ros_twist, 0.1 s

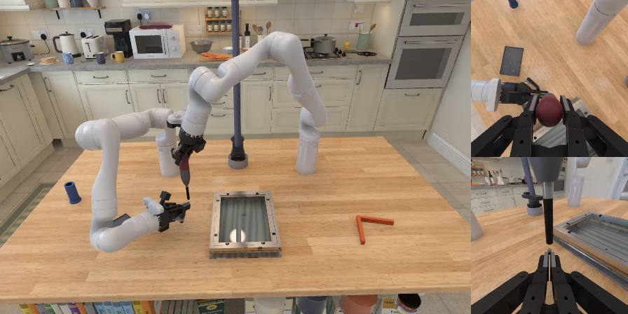R 398 -213 68, -74 62 -26, 64 77 -3, 2. L 380 -197 276, -25 -35 -90, -82 58 0, 34. Camera 1246 -22 798, -86 1 -52, 2 100 -2

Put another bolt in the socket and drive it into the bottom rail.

right_twist: {linear: {x: -0.001, y: 0.004, z: 0.030}, angular: {x: -0.49, y: 0.40, z: 0.00}}
right_gripper: {position: 0.000}
left_twist: {linear: {x: 0.000, y: 0.000, z: 0.000}, angular: {x: 0.00, y: 0.00, z: 0.00}}
left_gripper: {position: 0.000}
